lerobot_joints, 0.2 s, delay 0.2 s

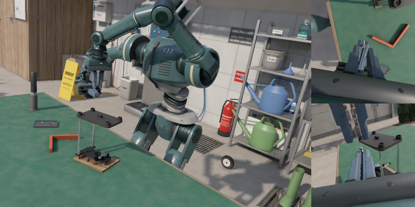R joints 22 75 -54 122 -1 33 -123, 357 -130 991, 26 97 -1, 97 -26 0, 2. L joints 136 -17 -124 86 -32 60 146, 358 -124 1037, 0 1 -100, 97 -26 0, 16. Torso joints 404. Base. Camera 1056 824 1348, -73 -62 -30, -67 73 13
{"right_j1.pos": 21.9, "right_j2.pos": 75.1, "right_j3.pos": -54.4, "right_j4.pos": 122.1, "right_j5.pos": -1.1, "right_j6.pos": 32.7, "right_j7.pos": -123.5, "right_grip.pos": 2, "left_j1.pos": 136.1, "left_j2.pos": -16.8, "left_j3.pos": -123.7, "left_j4.pos": 85.6, "left_j5.pos": -32.3, "left_j6.pos": 60.0, "left_j7.pos": 146.2, "left_grip.pos": 14, "t1.pos": 403.6, "forward.pos": 0.0, "left.pos": 0.0, "turn_left.pos": 0.0}

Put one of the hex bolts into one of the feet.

{"right_j1.pos": 22.7, "right_j2.pos": 74.4, "right_j3.pos": -54.5, "right_j4.pos": 122.2, "right_j5.pos": -1.8, "right_j6.pos": 32.5, "right_j7.pos": -122.5, "right_grip.pos": 5, "left_j1.pos": 136.1, "left_j2.pos": -16.8, "left_j3.pos": -123.7, "left_j4.pos": 85.6, "left_j5.pos": -32.3, "left_j6.pos": 60.0, "left_j7.pos": 146.3, "left_grip.pos": 14, "t1.pos": 403.6, "forward.pos": -0.1, "left.pos": 0.2, "turn_left.pos": 0.0}
